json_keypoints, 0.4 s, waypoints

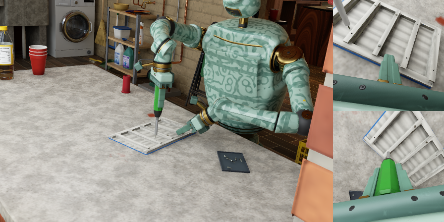R 612 14 929, 0 0 -100, -43 -90 0, 31. L 504 36 795, 27 -72 -64, -94 -35 0, 0. Base. Camera 1642 1023 1415, -69 -64 -34, -70 70 9
{"right": {"points": [612.6, 13.8, 1048.8, 623.2, 36.6, 928.8, 601.6, -9.2, 928.8]}, "left": {"points": [471.6, 122.1, 872.0, 494.2, 32.4, 795.0, 512.9, 39.3, 795.0]}, "base": [0.0, 0.0, 0.000]}

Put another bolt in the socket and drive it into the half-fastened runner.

{"right": {"points": [609.4, 16.1, 1041.4, 617.7, 34.5, 921.4, 600.6, -2.5, 921.4]}, "left": {"points": [470.8, 117.9, 861.1, 493.3, 28.1, 784.0, 512.0, 35.0, 784.1]}, "base": [0.0, -0.5, 0.000]}
